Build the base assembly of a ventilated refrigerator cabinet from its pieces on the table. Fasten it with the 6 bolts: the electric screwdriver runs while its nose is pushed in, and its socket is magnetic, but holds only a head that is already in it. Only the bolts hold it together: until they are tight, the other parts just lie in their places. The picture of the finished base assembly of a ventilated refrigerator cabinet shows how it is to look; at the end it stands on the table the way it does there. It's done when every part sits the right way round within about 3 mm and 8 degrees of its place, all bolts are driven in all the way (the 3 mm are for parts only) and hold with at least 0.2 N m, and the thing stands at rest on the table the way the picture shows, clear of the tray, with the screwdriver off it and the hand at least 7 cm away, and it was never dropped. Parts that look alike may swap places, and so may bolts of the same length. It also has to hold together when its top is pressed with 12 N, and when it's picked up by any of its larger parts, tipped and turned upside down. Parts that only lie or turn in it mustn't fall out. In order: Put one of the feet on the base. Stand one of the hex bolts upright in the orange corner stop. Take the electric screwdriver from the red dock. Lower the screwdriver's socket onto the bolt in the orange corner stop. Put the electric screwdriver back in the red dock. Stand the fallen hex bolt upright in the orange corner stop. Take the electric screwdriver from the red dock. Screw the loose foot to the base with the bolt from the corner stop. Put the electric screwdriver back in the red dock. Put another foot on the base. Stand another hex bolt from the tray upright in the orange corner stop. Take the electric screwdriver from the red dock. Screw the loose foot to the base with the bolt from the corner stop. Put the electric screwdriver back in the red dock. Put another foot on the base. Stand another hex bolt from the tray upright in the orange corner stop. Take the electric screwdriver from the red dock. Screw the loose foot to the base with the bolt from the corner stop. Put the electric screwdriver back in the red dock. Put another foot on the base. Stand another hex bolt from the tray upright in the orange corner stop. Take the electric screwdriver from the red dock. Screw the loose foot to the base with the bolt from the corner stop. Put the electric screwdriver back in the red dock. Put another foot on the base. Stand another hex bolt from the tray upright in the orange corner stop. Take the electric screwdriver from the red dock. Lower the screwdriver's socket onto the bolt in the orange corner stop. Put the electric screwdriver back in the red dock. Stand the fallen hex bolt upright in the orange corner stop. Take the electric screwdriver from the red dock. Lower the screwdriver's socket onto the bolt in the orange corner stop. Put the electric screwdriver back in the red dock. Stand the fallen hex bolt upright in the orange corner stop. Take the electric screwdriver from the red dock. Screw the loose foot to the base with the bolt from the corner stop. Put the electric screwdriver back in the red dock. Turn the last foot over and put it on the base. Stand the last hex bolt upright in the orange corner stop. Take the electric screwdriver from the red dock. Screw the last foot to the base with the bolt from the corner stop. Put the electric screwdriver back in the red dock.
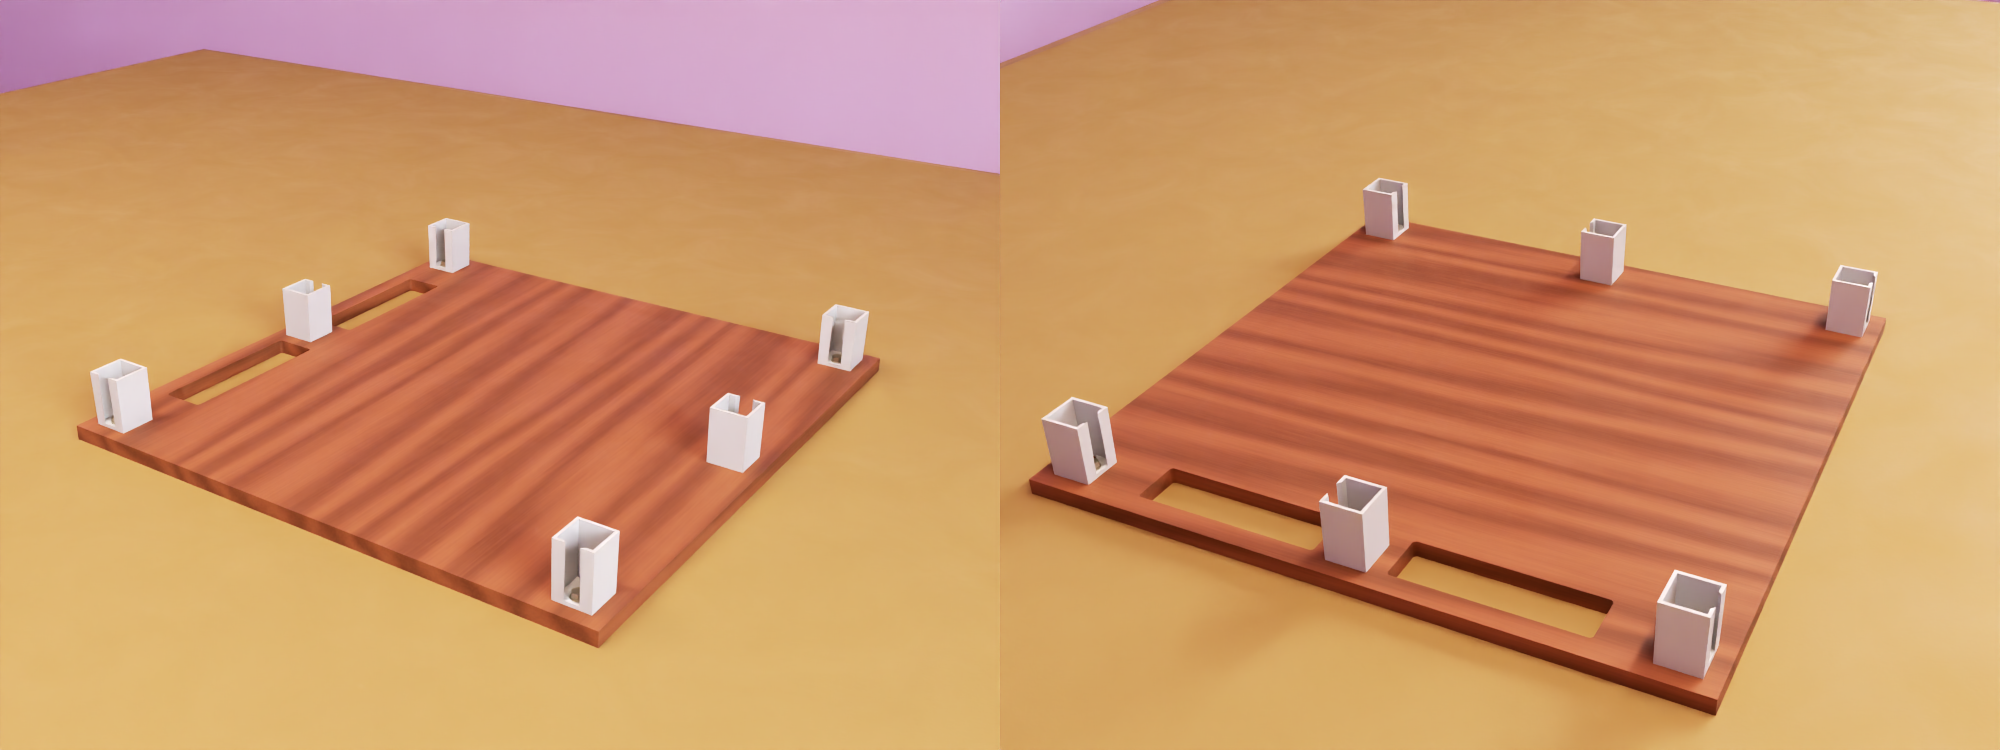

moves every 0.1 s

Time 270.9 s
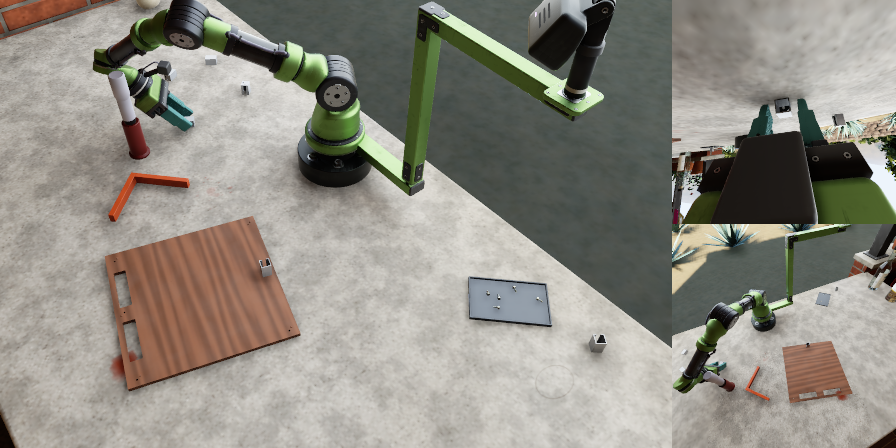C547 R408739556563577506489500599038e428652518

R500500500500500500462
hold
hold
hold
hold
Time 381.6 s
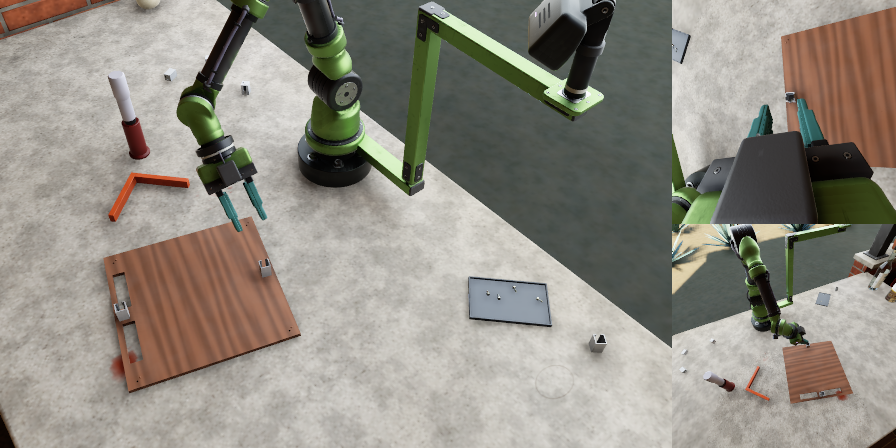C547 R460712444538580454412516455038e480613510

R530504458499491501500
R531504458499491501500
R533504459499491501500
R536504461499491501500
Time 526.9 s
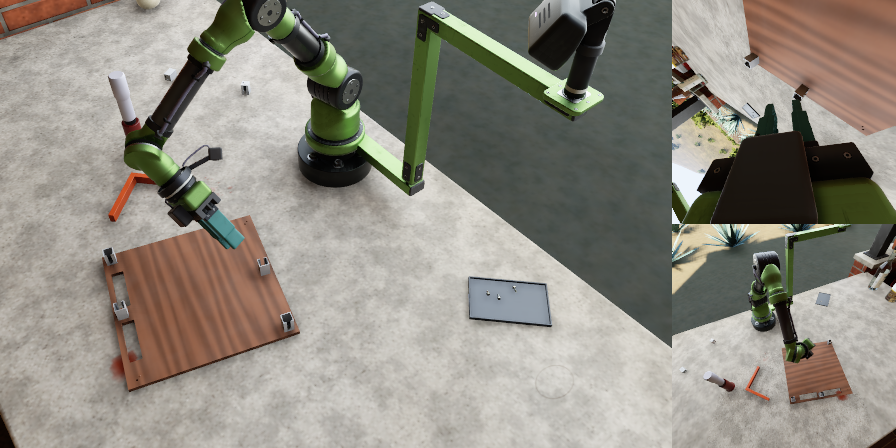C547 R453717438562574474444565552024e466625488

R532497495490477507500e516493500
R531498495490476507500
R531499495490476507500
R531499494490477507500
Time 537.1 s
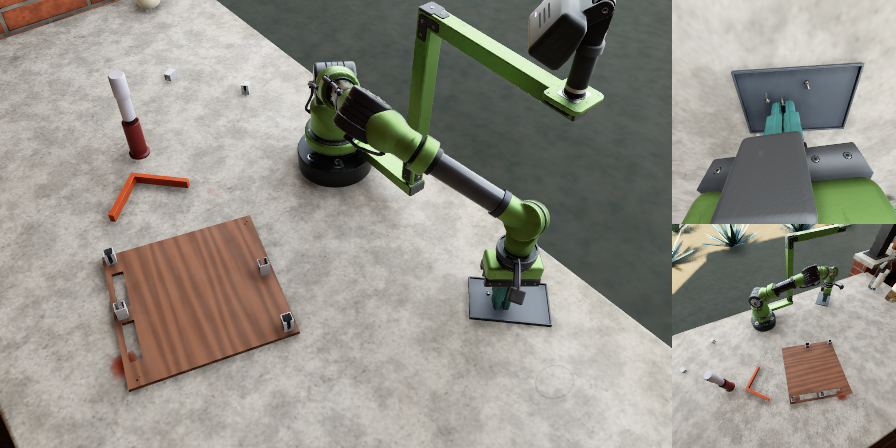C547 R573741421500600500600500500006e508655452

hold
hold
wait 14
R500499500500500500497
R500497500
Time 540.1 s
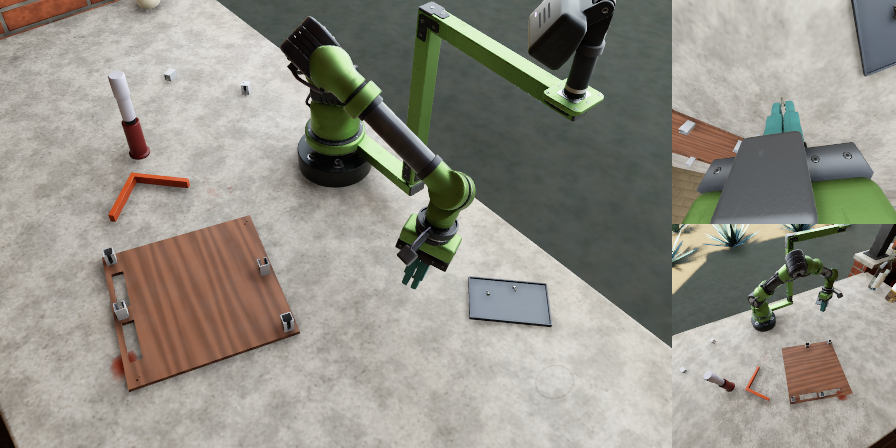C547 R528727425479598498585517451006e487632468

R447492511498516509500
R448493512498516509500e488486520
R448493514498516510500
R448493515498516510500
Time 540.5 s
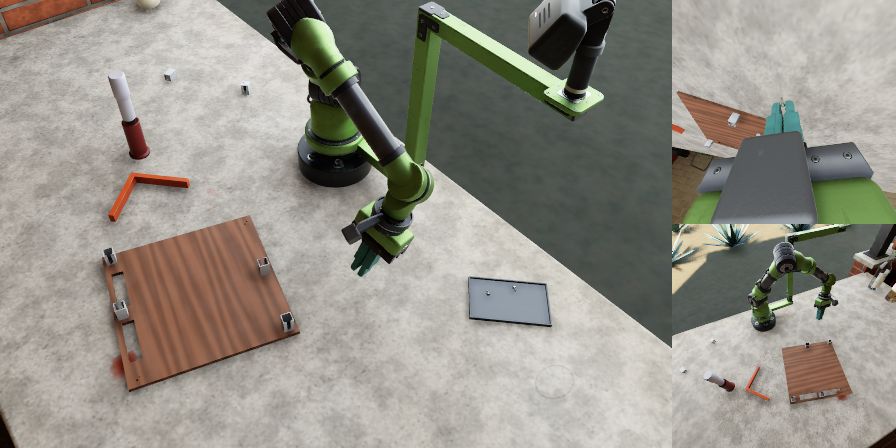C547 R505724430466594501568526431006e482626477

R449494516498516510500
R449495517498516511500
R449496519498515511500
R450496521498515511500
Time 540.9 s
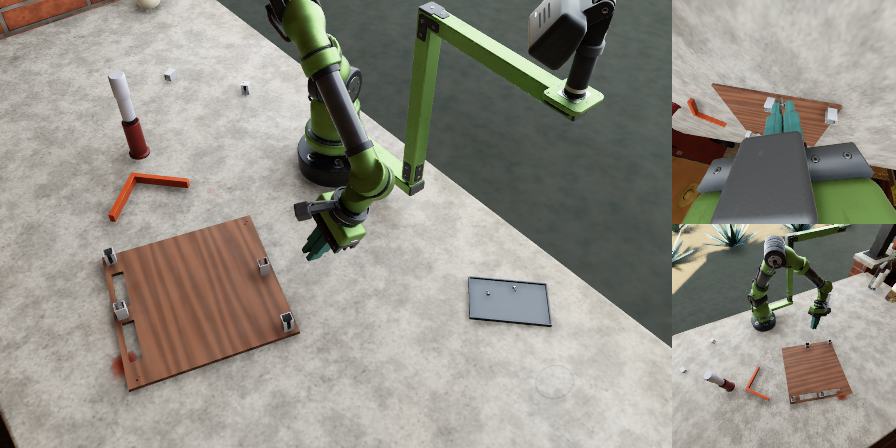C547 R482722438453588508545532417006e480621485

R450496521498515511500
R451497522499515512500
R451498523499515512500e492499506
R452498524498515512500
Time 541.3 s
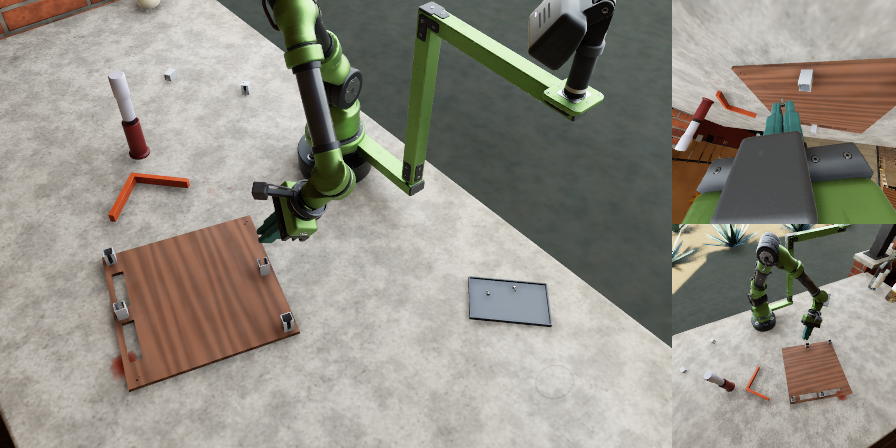C547 R461721447442579518519535408006e478619489

R452498525498515512500
R453499527499514513500
R454500528499514513500
R455500528498514513500
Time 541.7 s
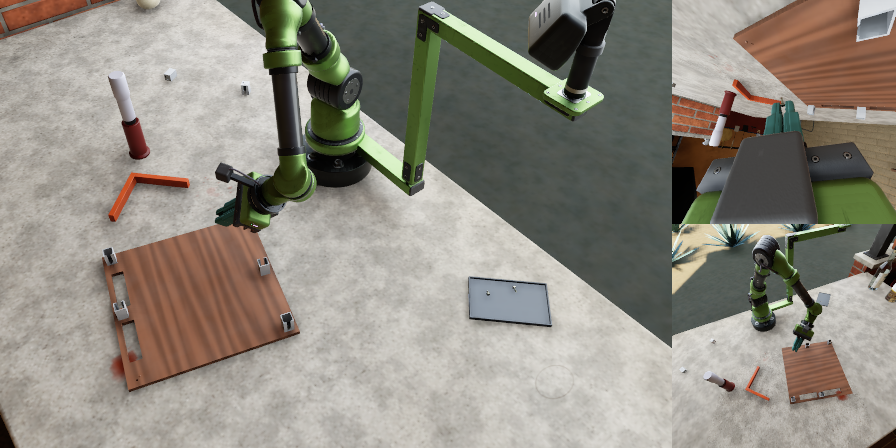C547 R440720459433568530492533406006e475620490

R456500529498513514500
R456502531499513514500
R457503532499513514500
R458503533499513514500e479511496
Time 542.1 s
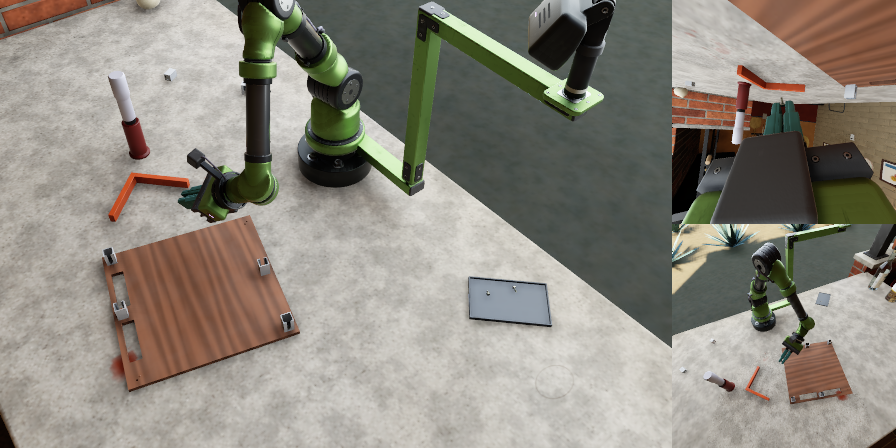C547 R420721472428555543467527410006e469623488

R460503534499513514500
R461504534499512514500
R461504534499512515500
R462505535499512515500
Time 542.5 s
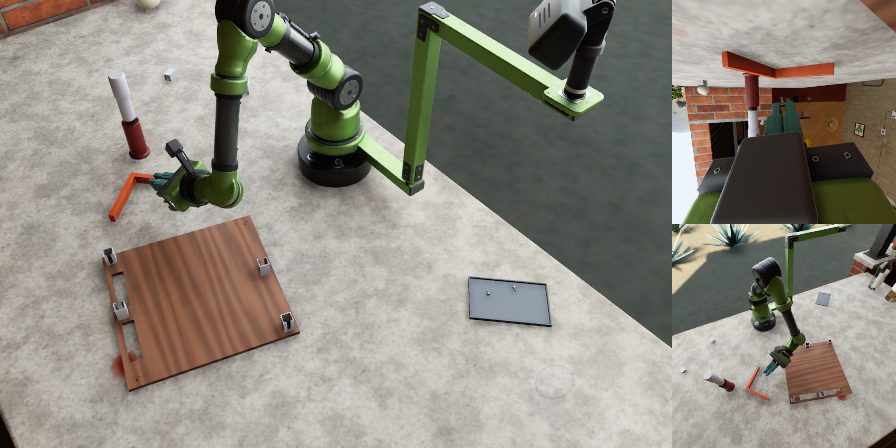C547 R402723487428540556445516418006e459630486

R464506535499511514500
R468508533499510513500e476520499
R474510527500508511500
R482512519500505508500
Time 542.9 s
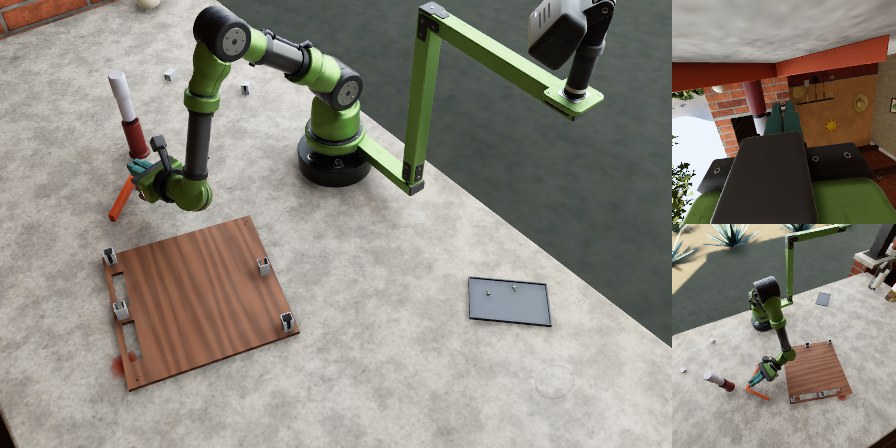C547 R388726501431527567431503427006e449639484

R490512512500503505500
R496510505
R499507501
hold
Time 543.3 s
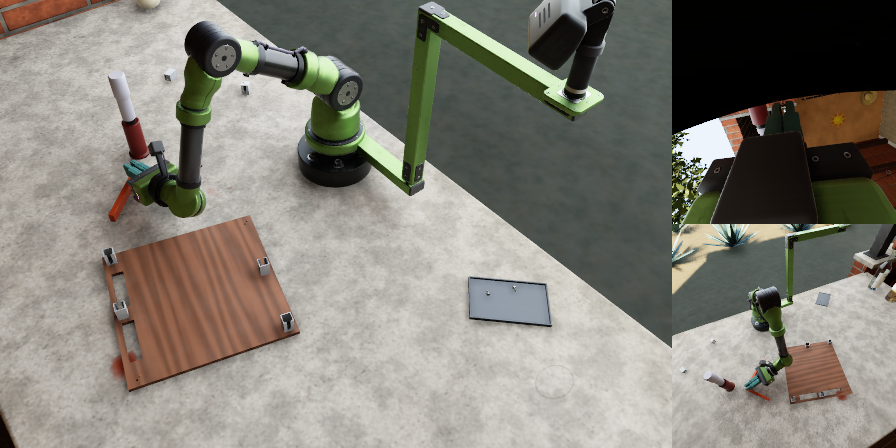C547 R386731505431524569429500429006e446644483

hold
hold
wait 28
R500501500
R500503500
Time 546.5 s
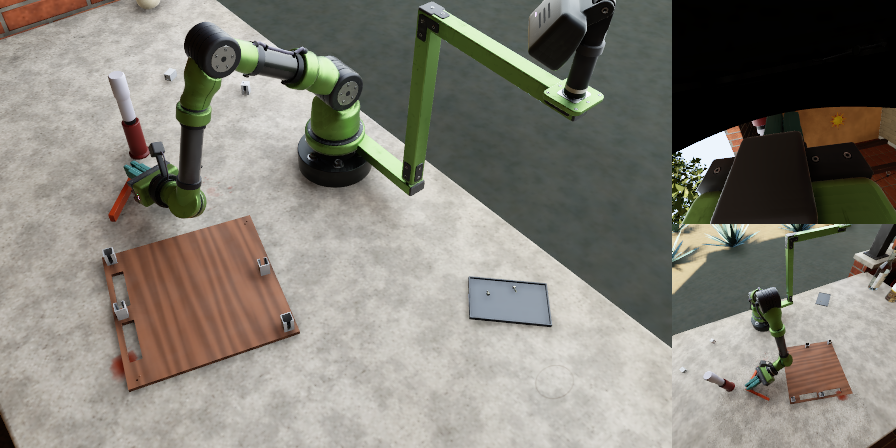C547 R386731505431524569429500429006e446644482

R500505501
R500506501
R500505502
R500503502
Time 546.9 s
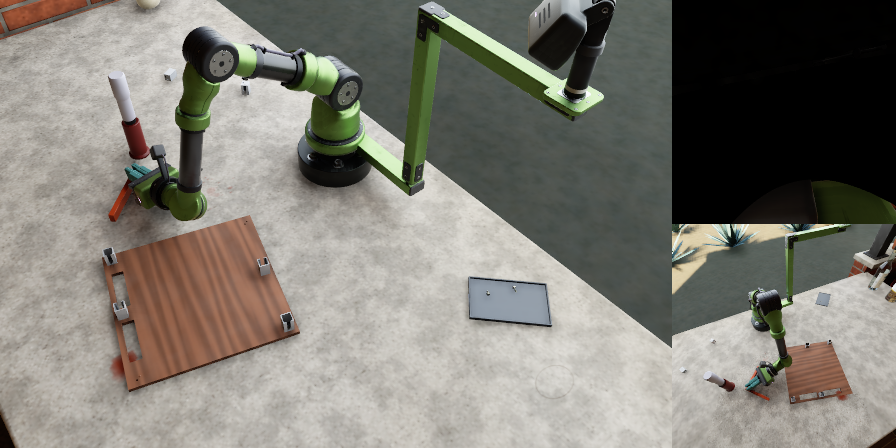C547 R386733505431524569429500429006e445646482

R499501503
hold
R499500501
R498500501
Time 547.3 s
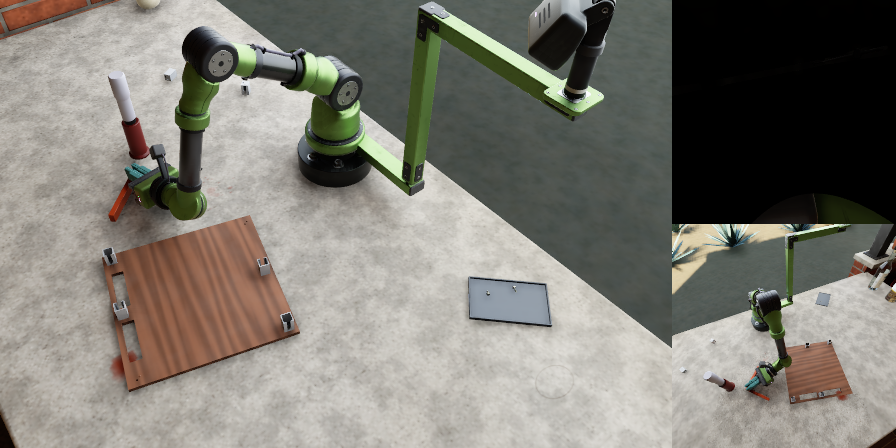C547 R385733506431524569429500429006e444646482

hold
hold
hold
R499499501
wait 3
R499500501
hold
R499500501500500500514
hold
hold
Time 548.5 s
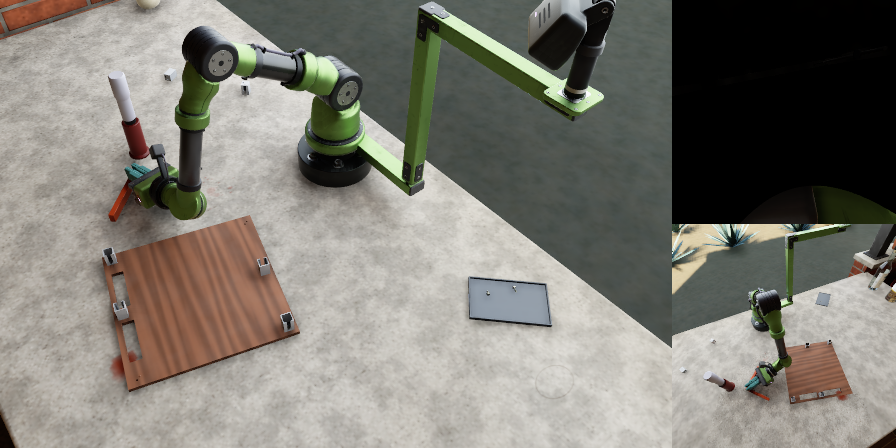C547 R385733506431524569429500429006e444646482

hold
hold
hold
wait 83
R501498499
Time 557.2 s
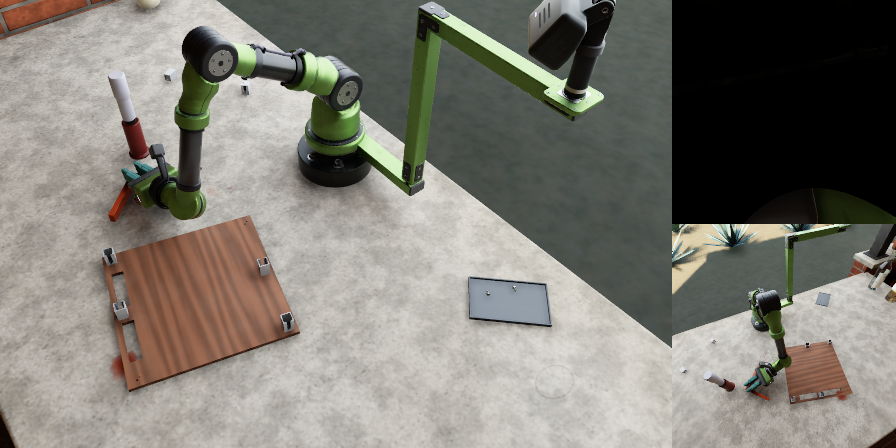C547 R385733506431524569429500429020e444646482

R502496498
R503493498
R505488499499501500540
R509483503495502498540
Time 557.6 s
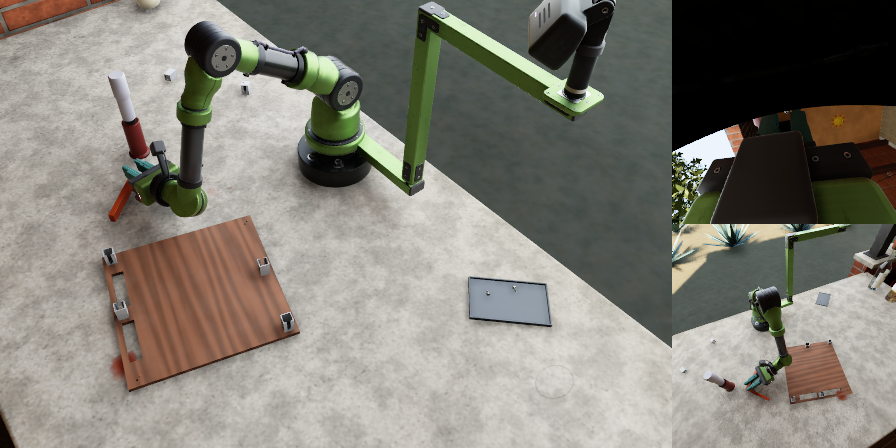C547 R386730505432525569429500430020e446643483

R514481508491503496540
R519481517487506494540
R523482523484508492536e522461544
R525484528481510491500
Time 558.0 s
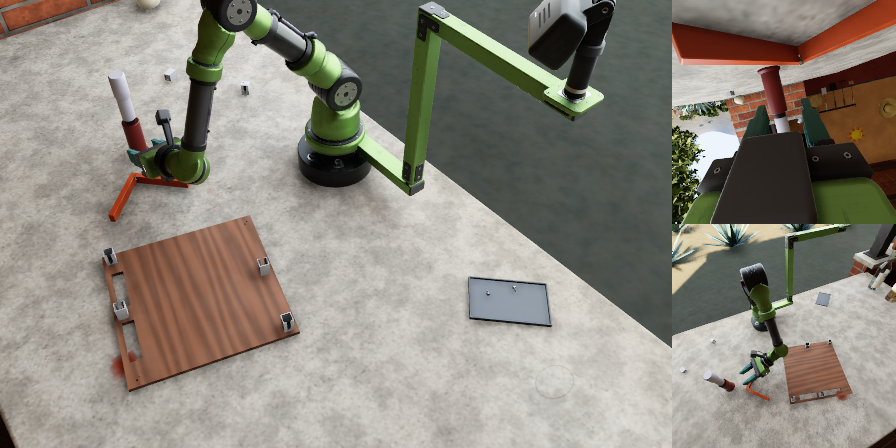C547 R394722512440543568423494436054e454627497

R525487530479511490500
R524489529479512490500
R522489527479512491500
R518490525479512492500
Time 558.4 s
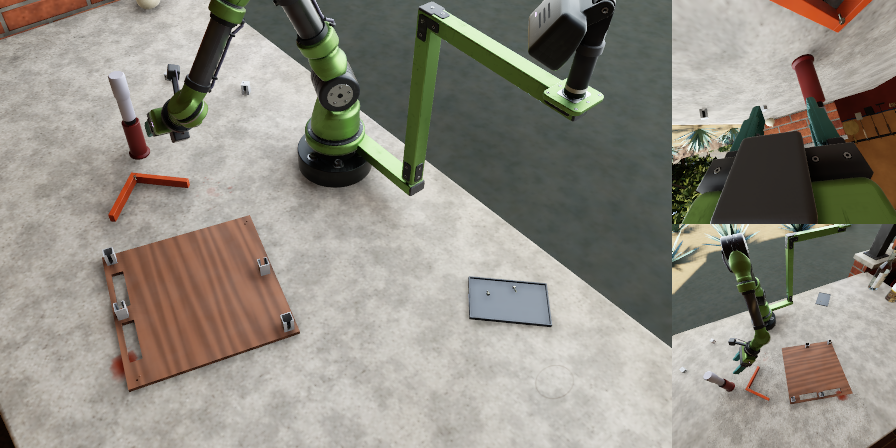C547 R405716524459570558413488453062e471615514

R514490523479512492500
R509490521479512492500
R505489519479512493500
R499488516478512493500
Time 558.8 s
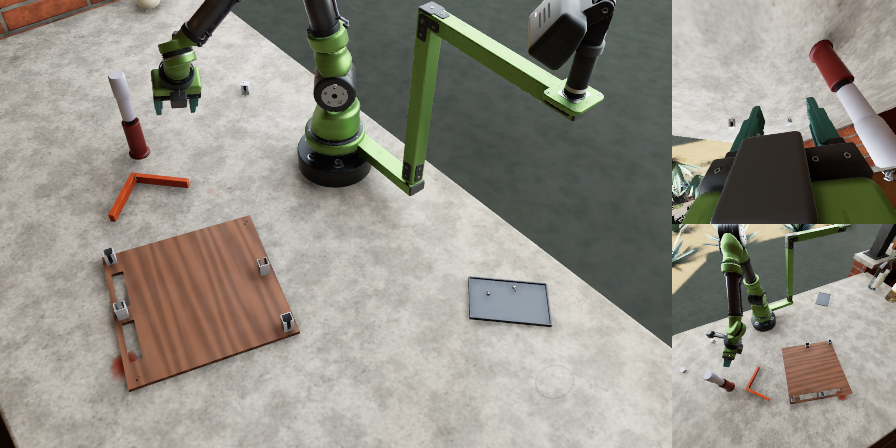C547 R409711534477589538404486474062e482611521

R495488513477511494500
R491488510477510495500
R487487508477510496500
R483488506476509497500
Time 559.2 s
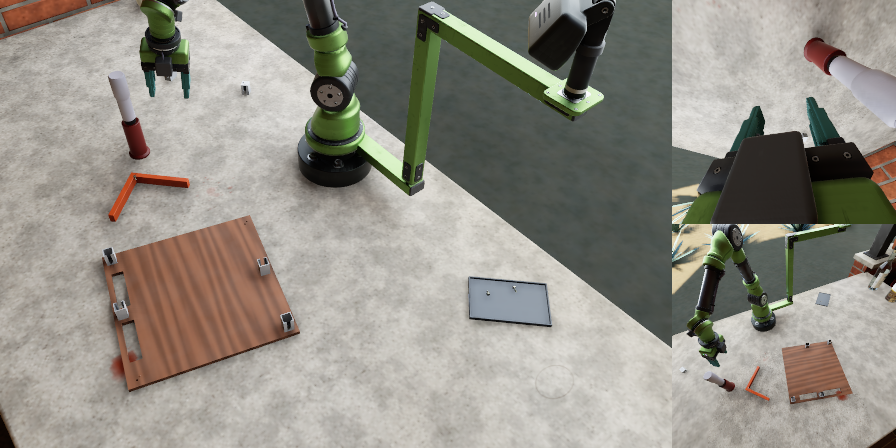C547 R405706539488599508401489494062e480612525

R480489506476509498500e476507511
R478489504476508498500e472510509
R476489502475507499500e469512510
R475491502476507499500
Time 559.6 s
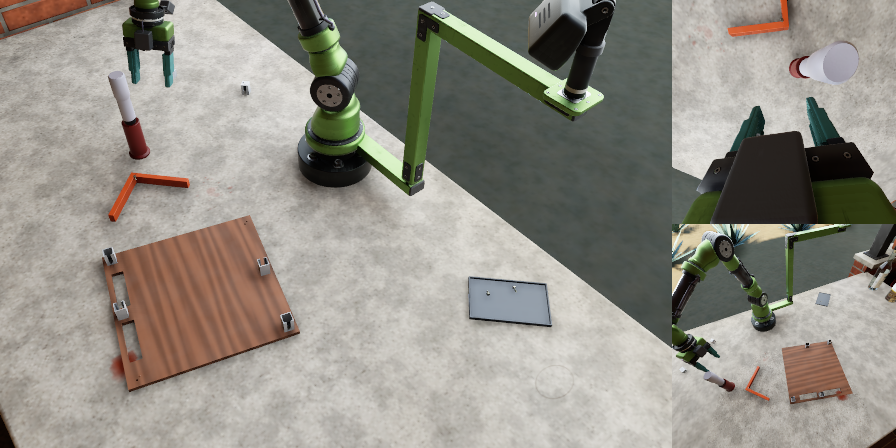C547 R396701541490596473401493510062e468616530

R475493500477507499500e470516514
R478496496480506500500
R481499490485504500500e481512507
R487502487491503500500
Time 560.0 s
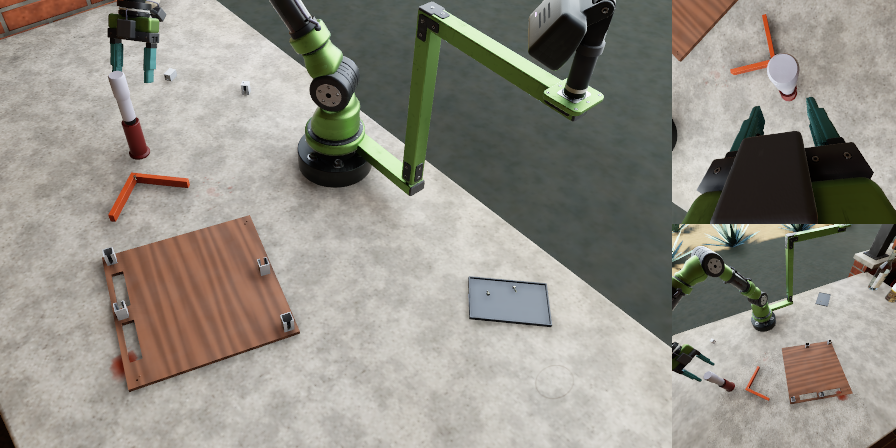C547 R386699540488584447402499520062e457623535

R492504485495502500500
R496505488
R498504491
R499502495
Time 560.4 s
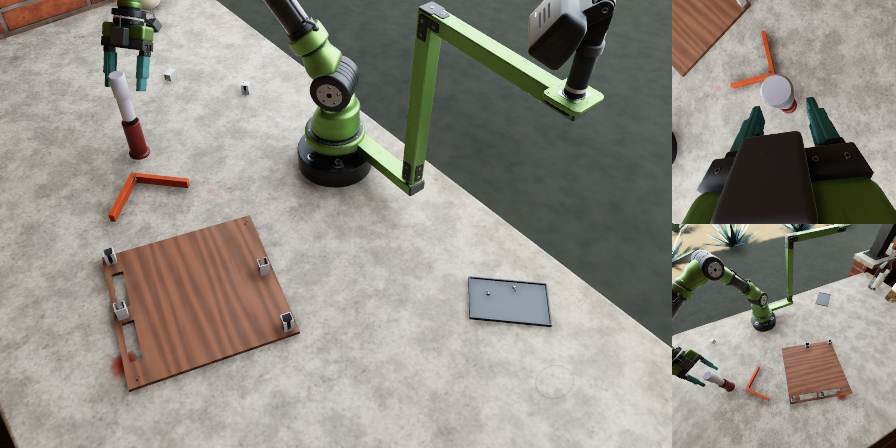C547 R384700534487582444402500522062e455624534

hold
hold
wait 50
R499501498
R499502494
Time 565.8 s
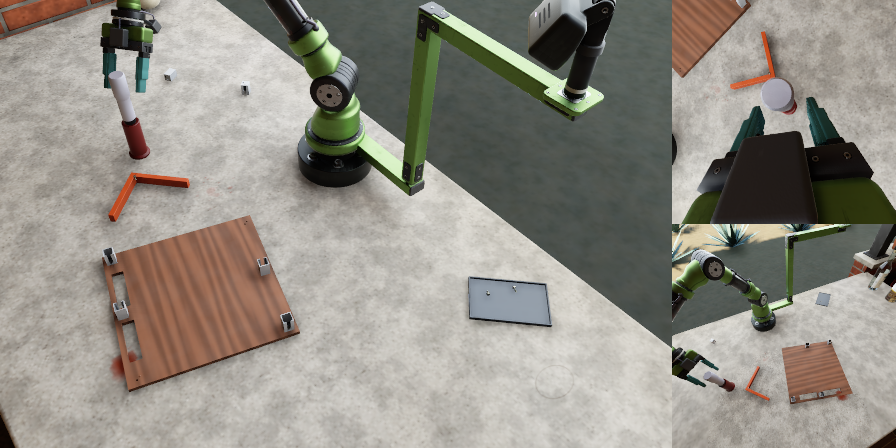C547 R383701534487582444402500522062e455624534

R498505489
R497506485
R497507484
R497506486
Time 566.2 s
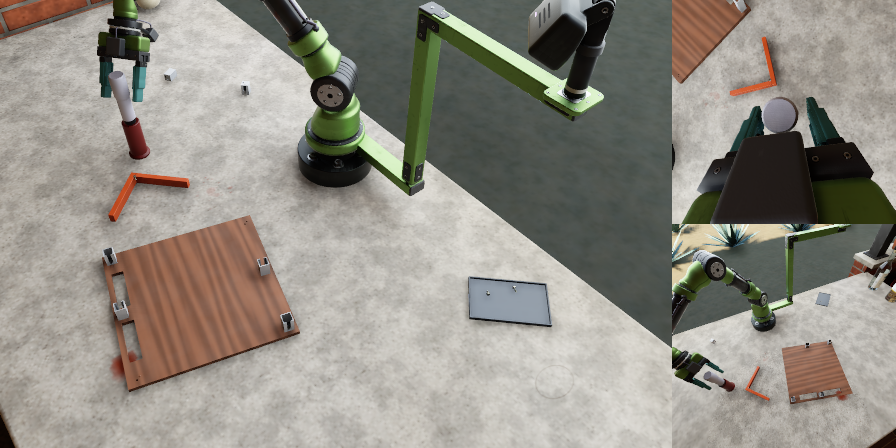C547 R382703528487582444402500522062e454624532

R497504490
R498503493
hold
hold
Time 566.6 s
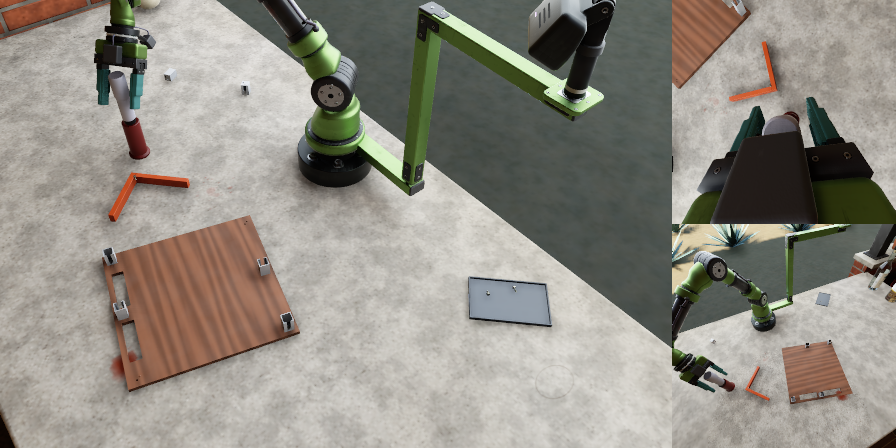C547 R381704524487582444402500522062e454624531

R500500500500500500460
R500500500500500500460
R500500500500500500460
R500500500500500500460
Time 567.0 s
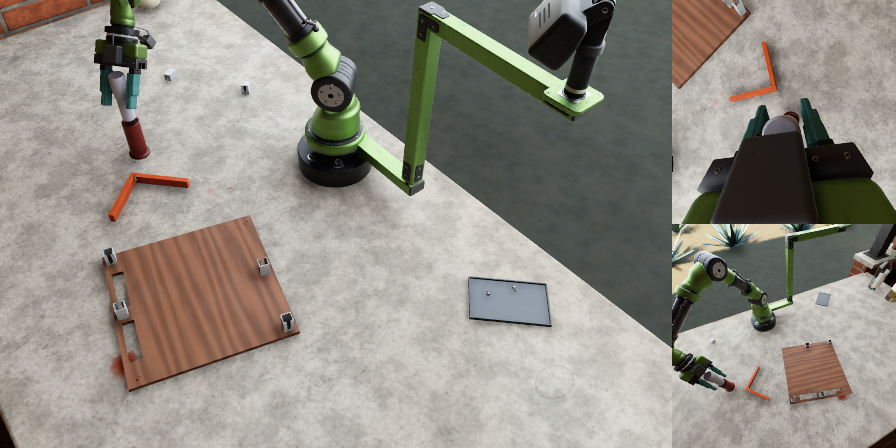C547 R381704524487582444402500522039e454624531

R500500500500500500461
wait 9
R500499500
R500496500
R500491500
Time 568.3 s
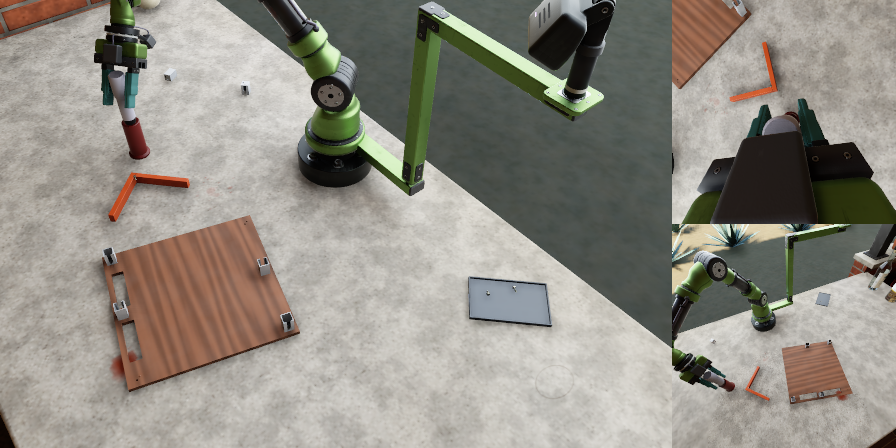C547 R381704524487582444402500522039e454624531

R500485500
R500478500
R499473501
R499469501
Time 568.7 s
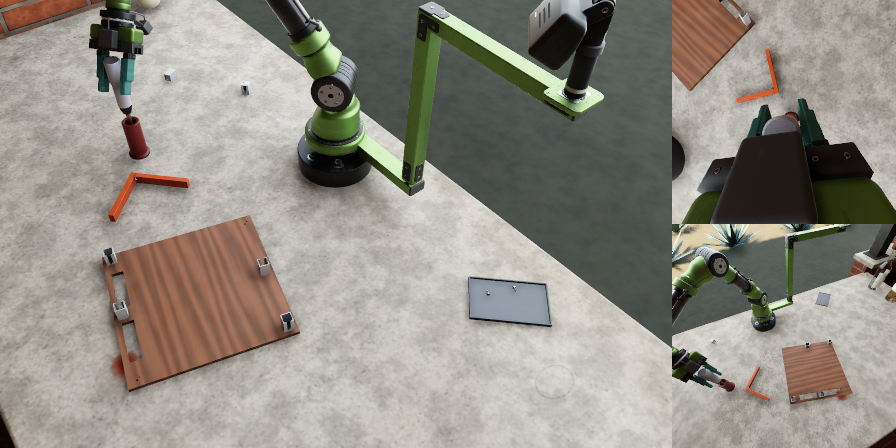C547 R381694525487582444402500522039e457622530

R500465500
R500466496499500500500
R501469491498501499500
R503476484498502498500
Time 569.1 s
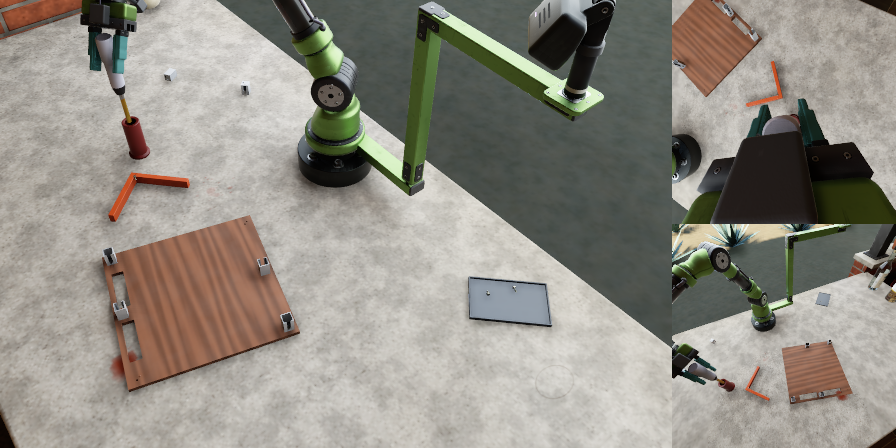C547 R382680522487581443403501523039e460620530

R504487475498503498500
R504500468499505499500
R503513464500507500500
R503524466501507500500
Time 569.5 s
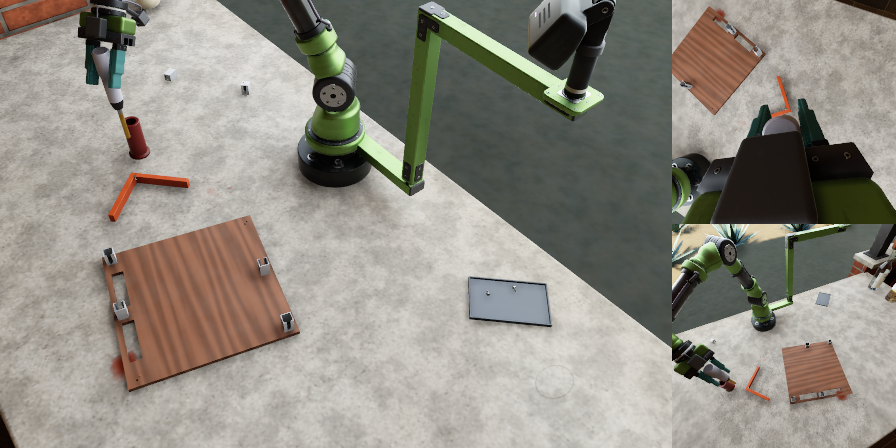C547 R383682508483580443405502531039e466617525

R503530471502507501500
R502530479502506501500
R501526487502504501500
R501521493
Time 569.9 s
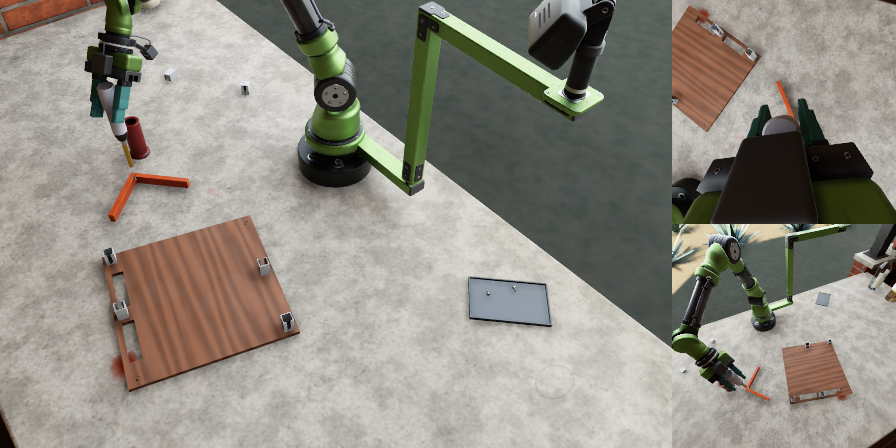C547 R384695500478582447408500538039e467616522

R501513497
R500506499
hold
hold
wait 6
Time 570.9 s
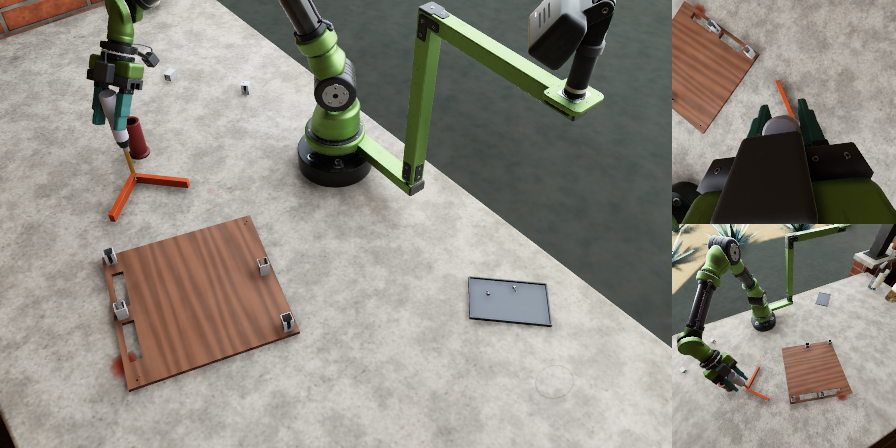C547 R384698499478582447408500538039e466616521

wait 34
R500501500
R500502500
R501504500
R501504499
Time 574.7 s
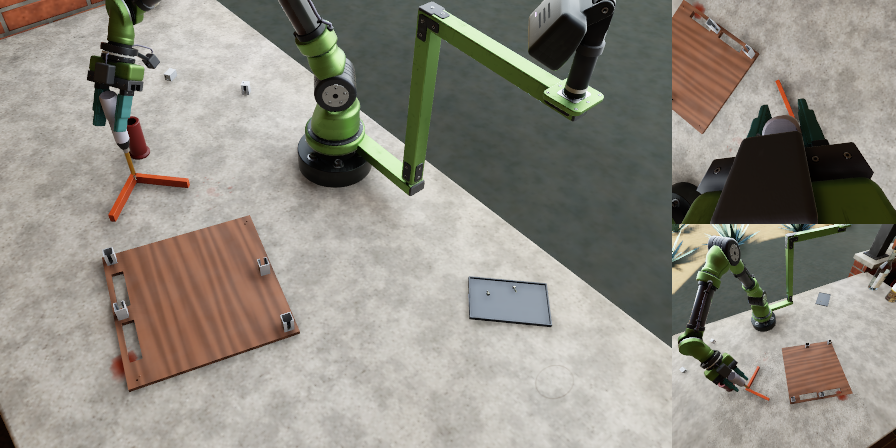C547 R384699499478582447407500538039e466617521

R500504499
R500503500
hold
R501501500
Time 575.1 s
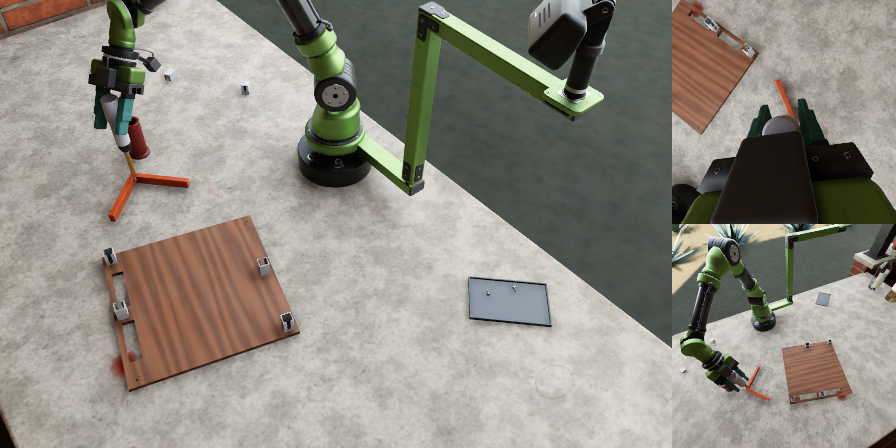C547 R384700499478582447408500538039e465617521

R501503500
R500505500
R500505501
R500504501
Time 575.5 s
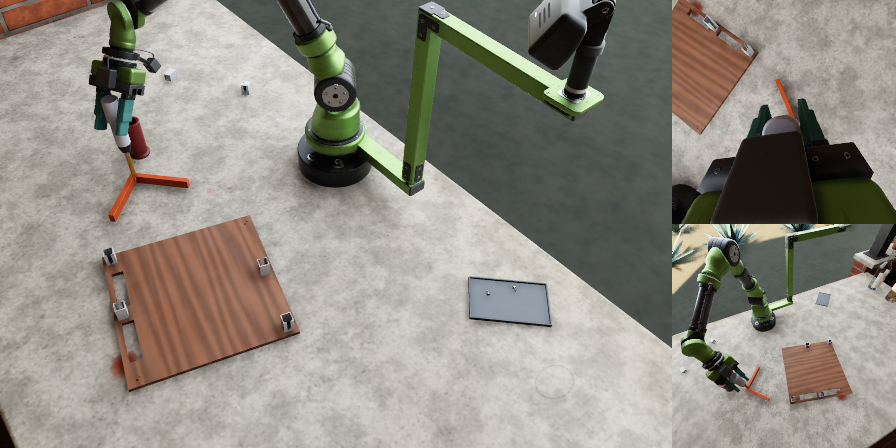C547 R384701499478582447407500538039e465617521

R500504501
hold
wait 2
R500500500500498500500
R501499500500495500500
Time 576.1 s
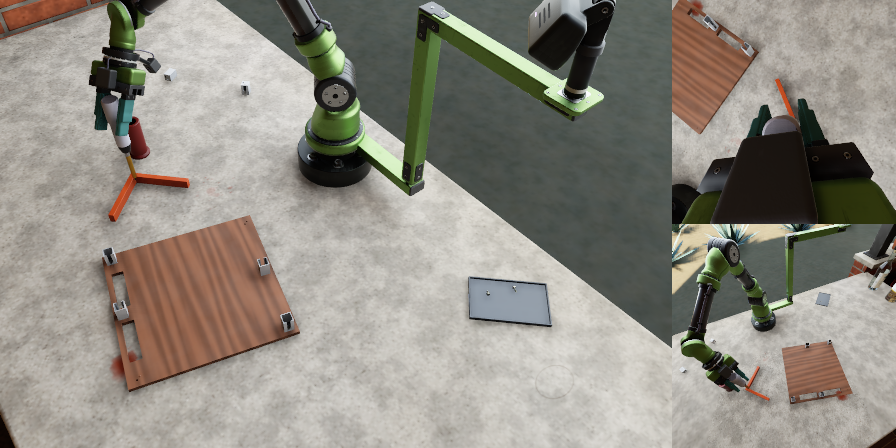C547 R384701499479582446407500537039e464617522

R502500500500491500500
R502500500500489500500
R502500500500488500500
R502500499500489500500
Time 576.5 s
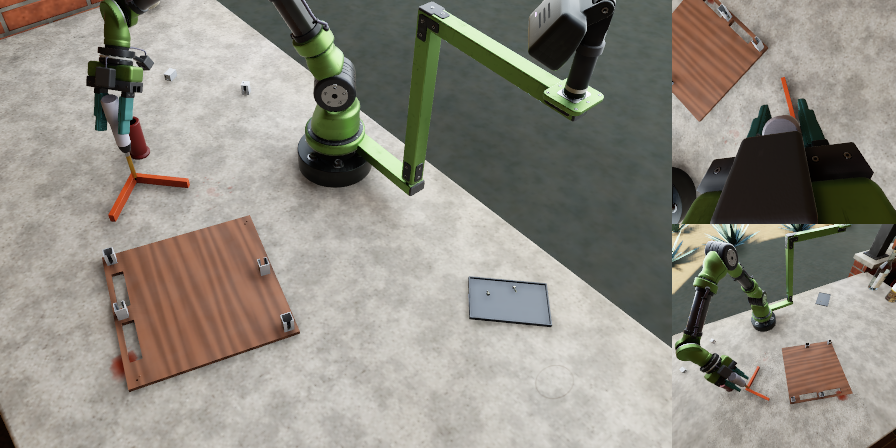C547 R385701499487582443403500522039e461619523

R502500499500489500500
R501500500500490500500
R500500500
R500500500
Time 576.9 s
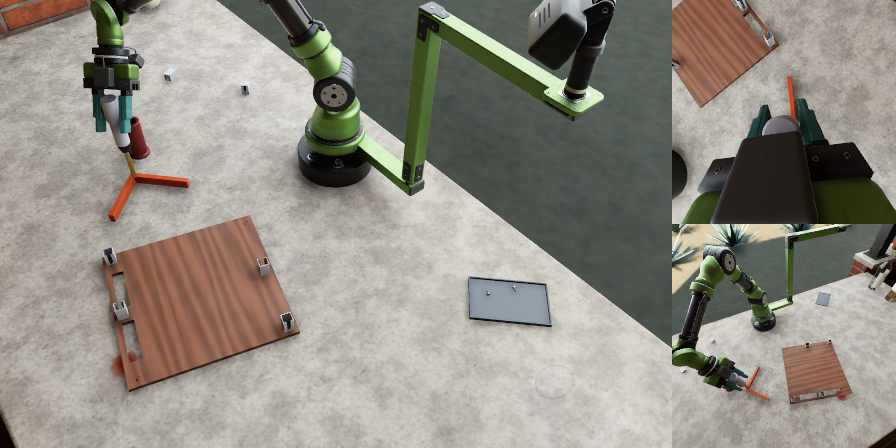C547 R386701499495582442400501510039e458620524

hold
hold
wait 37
R500499500
R500497500
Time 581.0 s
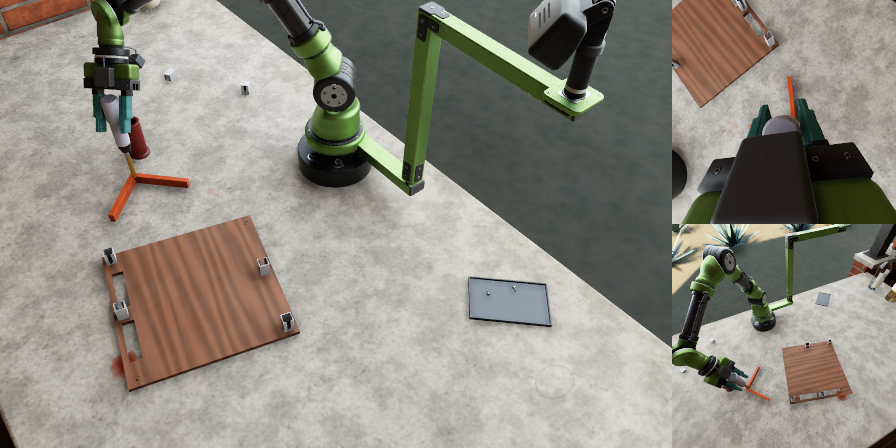C547 R386701499495582442400501510039e458620524

R500493499
R500488498
R501483493
R502480486500499501500
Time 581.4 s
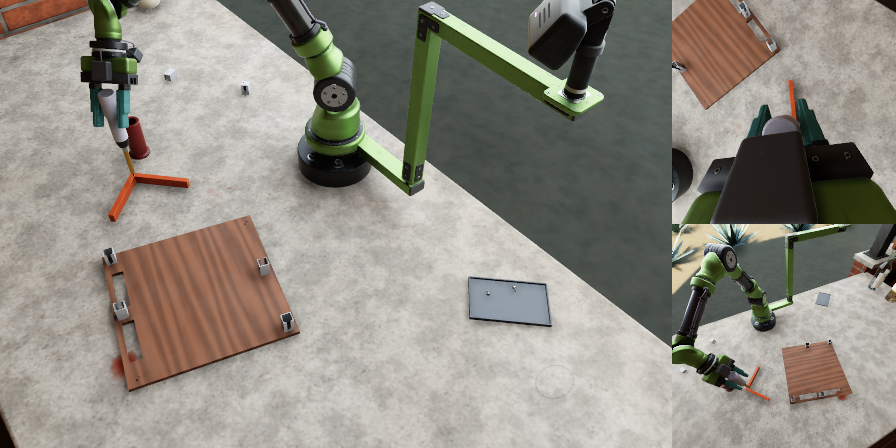C547 R386695496495582442400500510039e460619523

R503479476
R503481466500499500500
R503484457
R503488453500499500500
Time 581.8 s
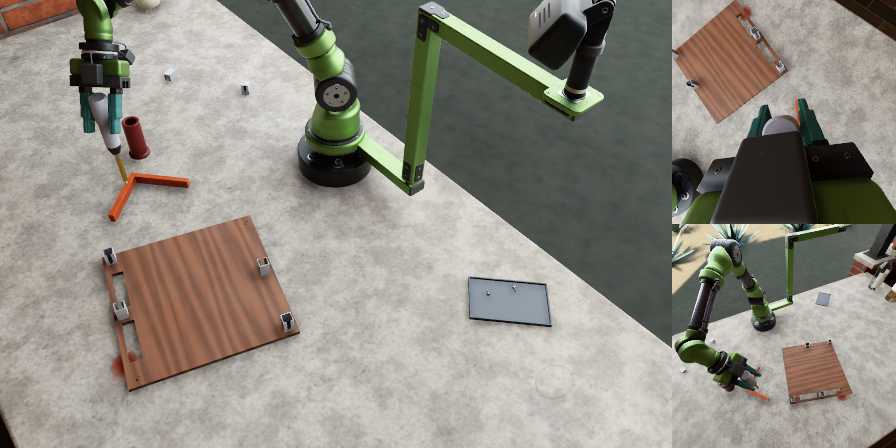C547 R387688481495582442400500508039e464617519

R502490450500498500500
R502492449
R500494450500499500500
R498495450e493506480
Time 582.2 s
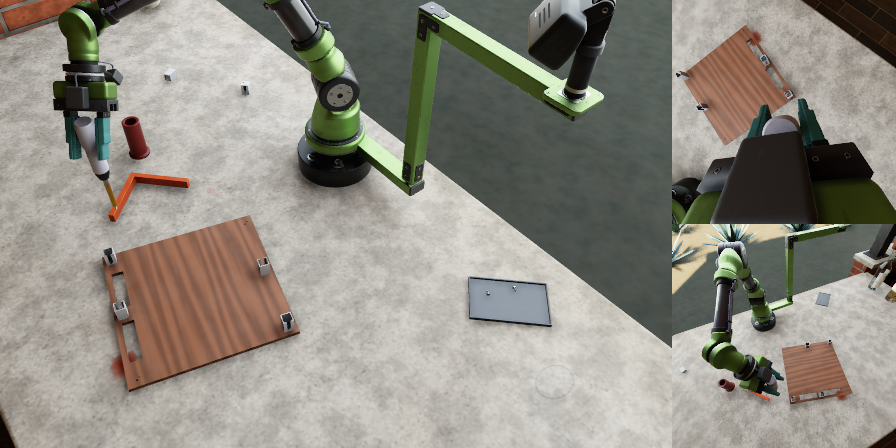C547 R388685458497582443400500506039e462619513

R497499453500499501500
R497505459
R498510469499499500500
R498512479
